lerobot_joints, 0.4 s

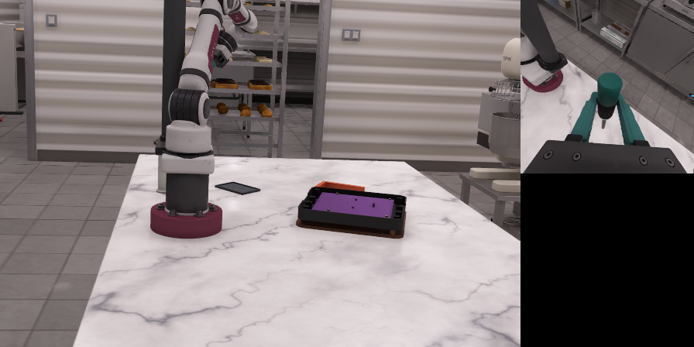R joints -70 30 77 -19 136 -16, -3 349 313, -64 -32 -70, -53 84 11, 34. Camera -8 -1574 498, 11 97 -22, 99 -10 5
{"j1.pos": -70.1, "j2.pos": 29.8, "j3.pos": 77.3, "j4.pos": -19.5, "j5.pos": 135.9, "j6.pos": -16.2, "grip.pos": 43}

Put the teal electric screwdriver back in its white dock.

{"j1.pos": -74.8, "j2.pos": 32.1, "j3.pos": 83.0, "j4.pos": -11.3, "j5.pos": 137.0, "j6.pos": -8.7, "grip.pos": 25}
